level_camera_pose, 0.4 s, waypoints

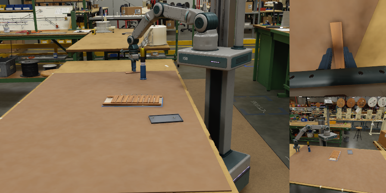R -93 522 2485, 0 100 0, -33 0 94, 27. Base. Camera 547, -1 28 96, 100 2 0
R477630871500600500467500594027 B500500500

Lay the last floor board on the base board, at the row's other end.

R477631872499600500466499594040 B500500499
